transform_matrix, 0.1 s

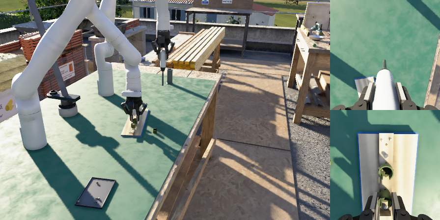R 413 -26 56, 0 0 -100, -97 -25 0, 19. L 449 311 291, 0 1 -100, 100 9 0, 32. Camera 958 -1223 702, -28 86 -42, 95 31 1
right matrix: 0.248 -0.969 -0.002 0.413 -0.969 -0.248 -0.002 -0.026 0.001 0.002 -1.000 0.056; gripper: 0.019
left matrix: -0.092 0.996 0.004 0.449 0.996 0.092 0.005 0.311 0.005 0.005 -1.000 0.291; gripper: 0.032

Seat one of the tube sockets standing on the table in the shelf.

right matrix: 0.247 -0.969 -0.002 0.412 -0.969 -0.247 -0.002 -0.028 0.002 0.002 -1.000 0.054; gripper: 0.000
left matrix: -0.092 0.996 0.004 0.449 0.996 0.092 0.005 0.311 0.004 0.005 -1.000 0.292; gripper: 0.000
